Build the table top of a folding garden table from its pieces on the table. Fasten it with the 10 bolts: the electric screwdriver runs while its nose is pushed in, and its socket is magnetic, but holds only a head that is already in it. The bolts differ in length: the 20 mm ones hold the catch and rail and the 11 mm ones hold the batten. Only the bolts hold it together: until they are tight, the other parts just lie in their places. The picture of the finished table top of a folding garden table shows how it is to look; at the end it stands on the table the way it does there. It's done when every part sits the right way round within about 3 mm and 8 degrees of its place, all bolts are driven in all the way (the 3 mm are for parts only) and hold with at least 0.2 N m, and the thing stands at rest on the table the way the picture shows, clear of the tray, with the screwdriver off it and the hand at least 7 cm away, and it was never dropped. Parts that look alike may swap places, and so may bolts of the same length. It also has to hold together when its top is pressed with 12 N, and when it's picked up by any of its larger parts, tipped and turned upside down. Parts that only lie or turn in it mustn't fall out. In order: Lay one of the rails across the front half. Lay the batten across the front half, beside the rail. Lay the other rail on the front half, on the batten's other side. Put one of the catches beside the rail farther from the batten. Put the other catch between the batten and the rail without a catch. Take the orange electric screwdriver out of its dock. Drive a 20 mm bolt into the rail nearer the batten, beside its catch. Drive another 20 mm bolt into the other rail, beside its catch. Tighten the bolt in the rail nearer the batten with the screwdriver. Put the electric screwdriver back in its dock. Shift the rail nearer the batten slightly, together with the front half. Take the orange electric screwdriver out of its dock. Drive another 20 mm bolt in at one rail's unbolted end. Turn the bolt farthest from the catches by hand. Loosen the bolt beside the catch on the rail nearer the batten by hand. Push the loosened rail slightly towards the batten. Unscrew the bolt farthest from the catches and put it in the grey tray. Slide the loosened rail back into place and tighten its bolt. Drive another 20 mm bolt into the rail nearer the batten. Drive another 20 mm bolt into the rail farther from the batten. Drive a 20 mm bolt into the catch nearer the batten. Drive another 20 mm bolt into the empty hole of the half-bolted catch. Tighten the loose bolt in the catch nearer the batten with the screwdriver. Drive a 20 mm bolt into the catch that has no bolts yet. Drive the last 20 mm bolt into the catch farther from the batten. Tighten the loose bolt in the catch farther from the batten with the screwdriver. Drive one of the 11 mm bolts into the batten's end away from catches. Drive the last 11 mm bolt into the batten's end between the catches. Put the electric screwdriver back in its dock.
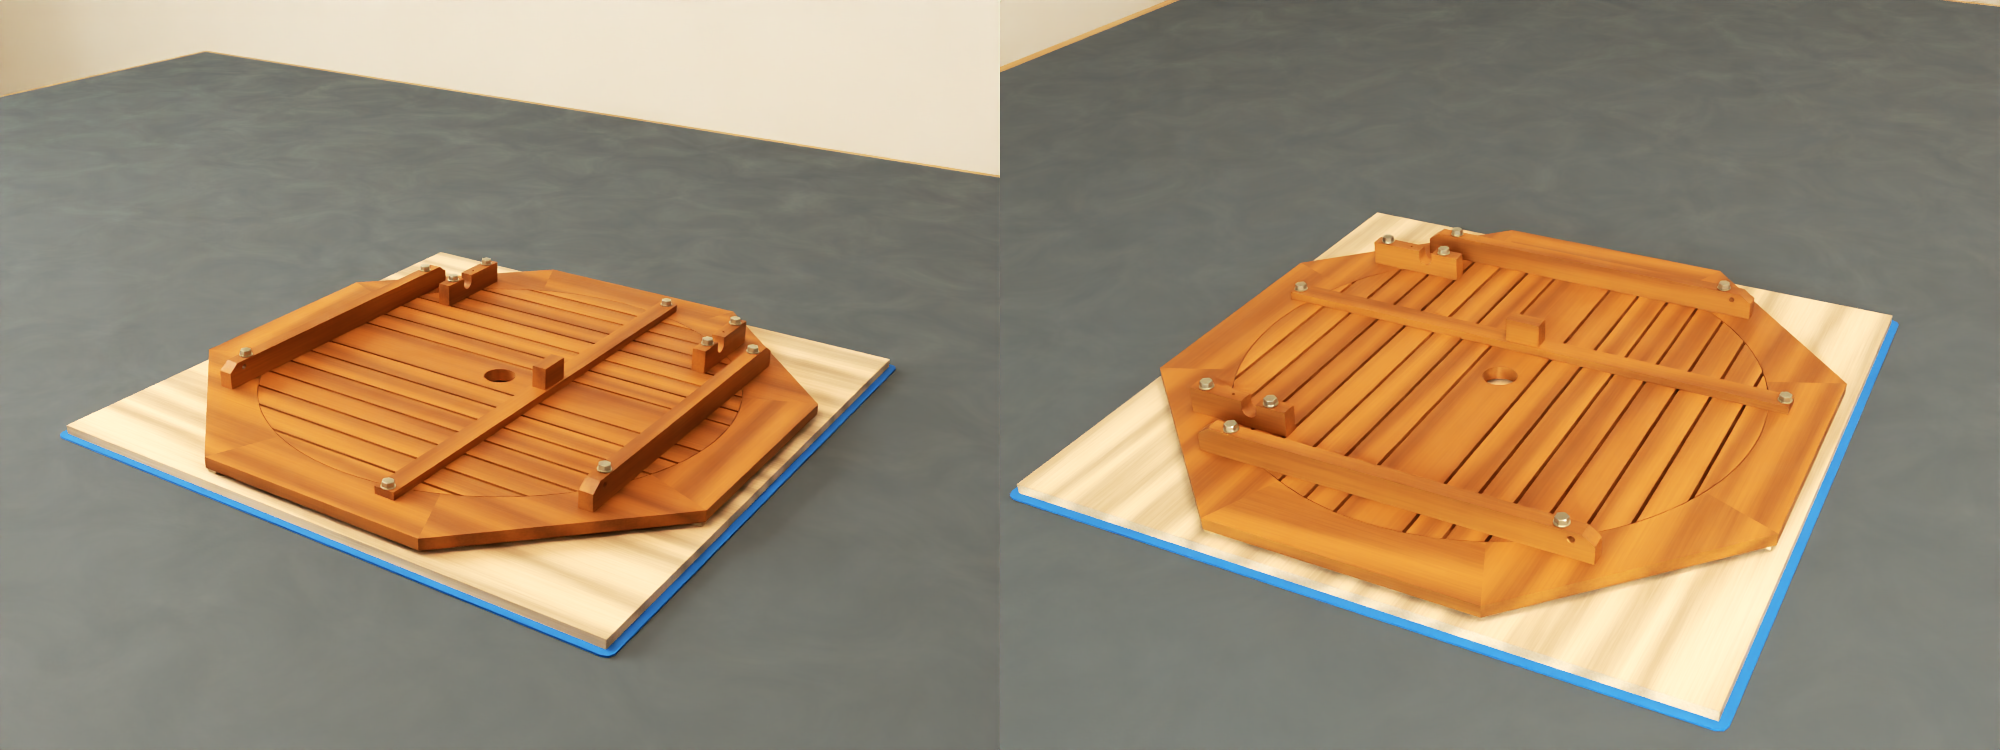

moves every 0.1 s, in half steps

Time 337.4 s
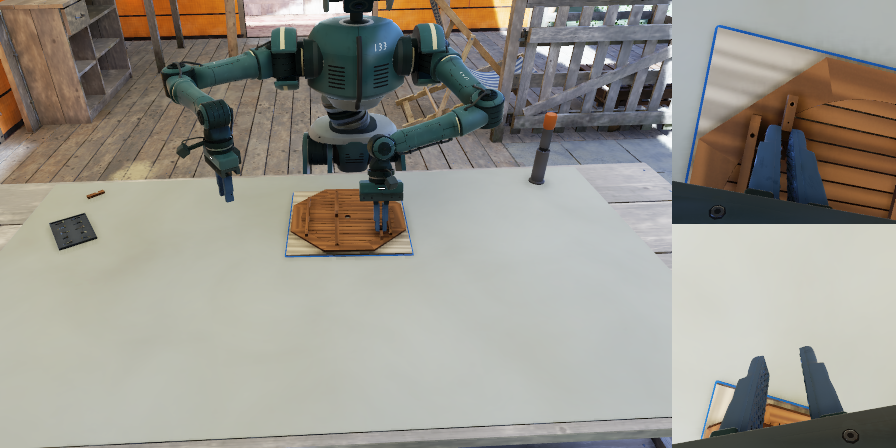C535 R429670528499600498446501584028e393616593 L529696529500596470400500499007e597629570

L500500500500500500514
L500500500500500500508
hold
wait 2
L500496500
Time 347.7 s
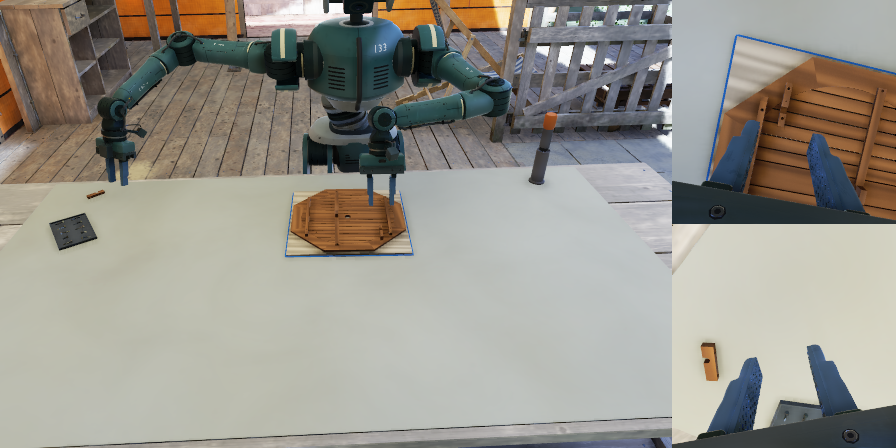C535 R335690586489598482586500449040e382610653 L529679533500596470400500499042e600622570

R428512545496554504500
R438512537496546504500
R457510528498534504500
R473502515500520502500
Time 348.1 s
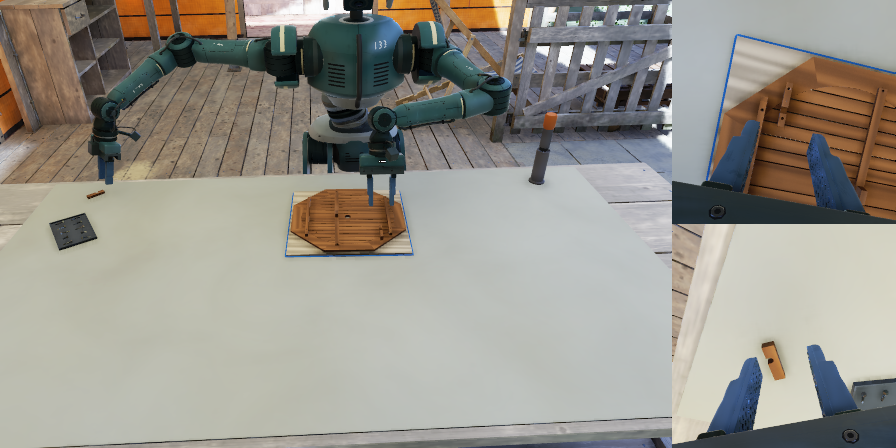C535 R323692593481597484566500425040e382611652 L529679533500596470400500499042e600621570

R488500505500510502500
hold
R500500500500500500500
hold
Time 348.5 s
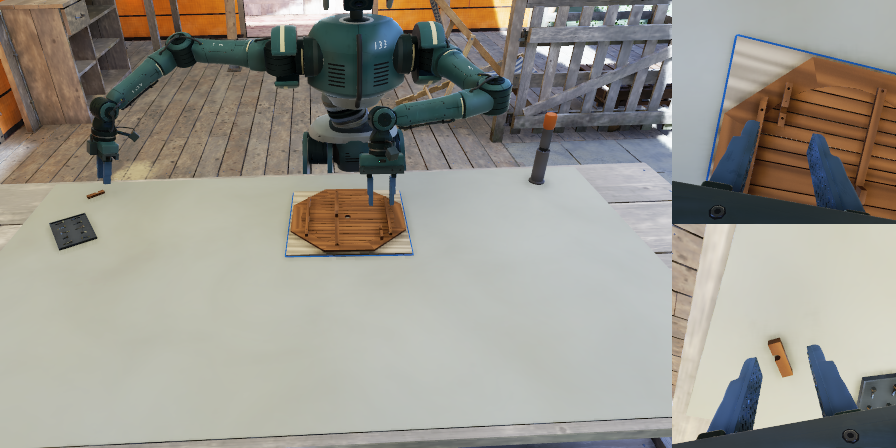C535 R322692593480597484564501423040e381610652 L529679533500596470400500499042e600620570

hold
hold
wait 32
R500500500500500500488
R496502500500498500500
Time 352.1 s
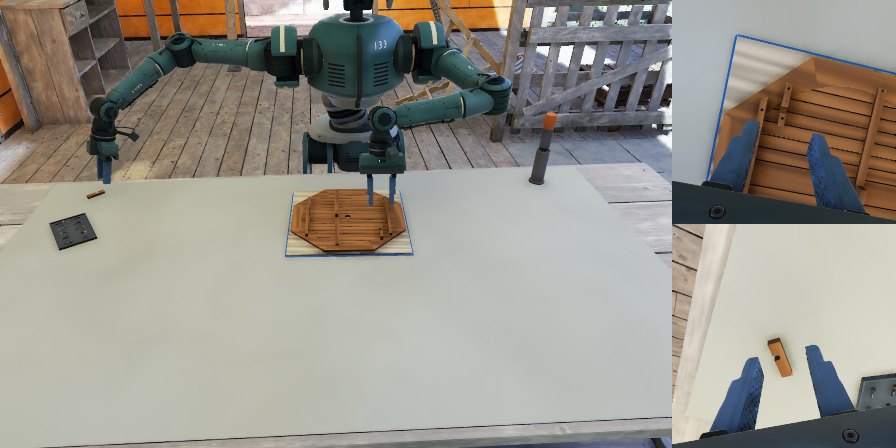C535 R322692593480597484564501423033e381611652 L529679533500596470400500499042e600620570

R490506498502498498500
R484514495502496496500
R480520495504494496500
R482524497504494496500
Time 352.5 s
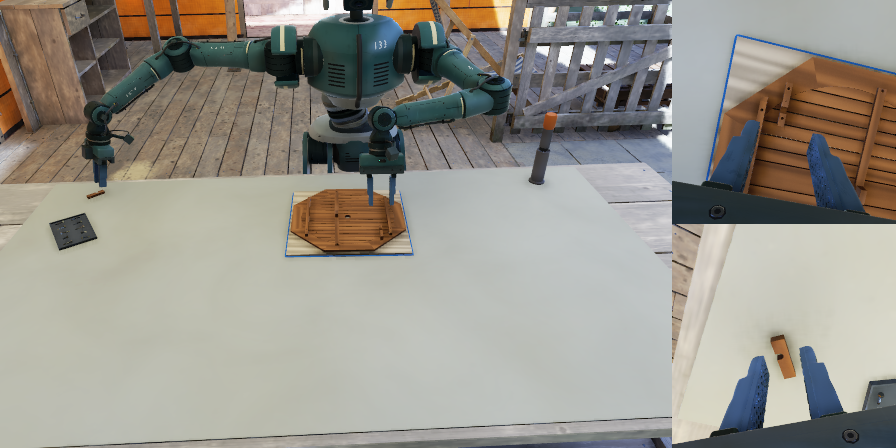C535 R318696592484598486567501426028e380612646 L529679533500596470400500499042e600620570

R486526497502494496500
R492526498
R498524498502498500500
R500518500
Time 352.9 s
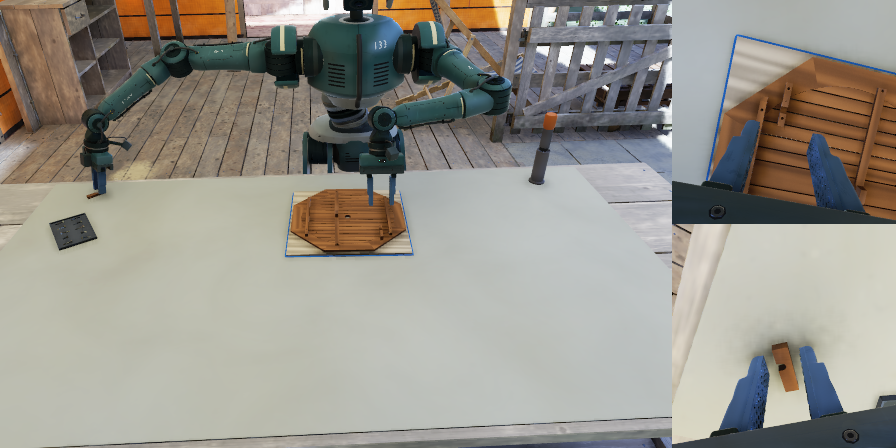C535 R317701592485598487569500427028e380614639 L529679533500596470400500499042e600620570

R500512500
hold
hold
R500500500500500500472
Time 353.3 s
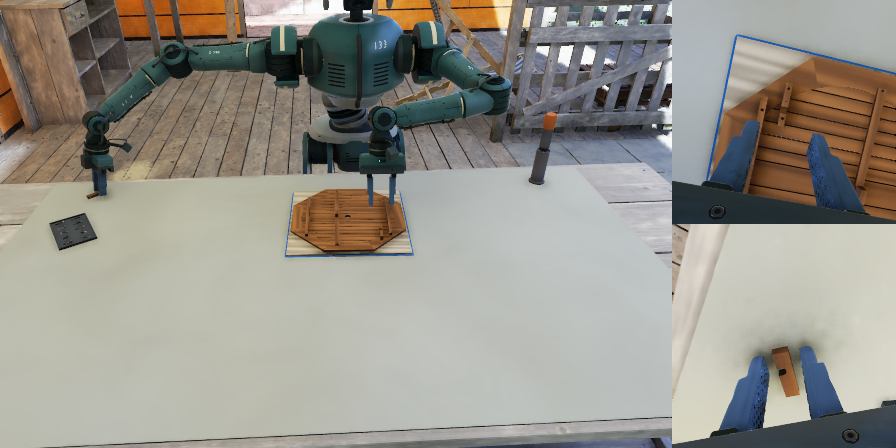C535 R317702592485598487569501427027e380614638 L529679533500596470400500499042e600620570

hold
hold
hold
hold
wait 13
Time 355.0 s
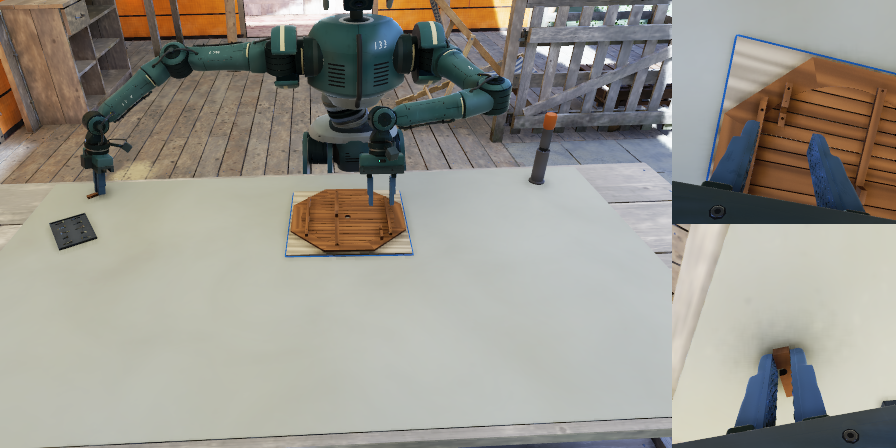C535 R317702592485598487569501427013e380614638 L529679533500596470400500499042e600620570

R500496500
R502488502
R508478500498496500500
R520464495498488500500
